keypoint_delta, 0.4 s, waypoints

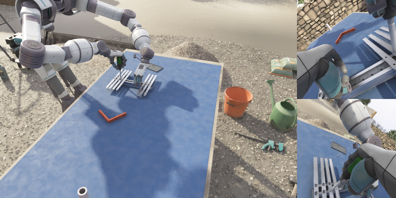R -205 812 1518, 18 98 10, 78 -20 60, 21, tips 22 36 153, 33 77 154, 9 77 154. L -62 939 1457, -4 99 -13, 30 13 95, 0, tips 24 -45 132, 27 -73 135, 9 -54 93. Base. Camera 968, 1 59 81, 100 -2 0

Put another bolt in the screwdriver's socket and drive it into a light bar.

R500487500512497510488503492t507532489i497480493m500487494 L499501499502500505499499496t499503503i500500500m500500500 B500500500
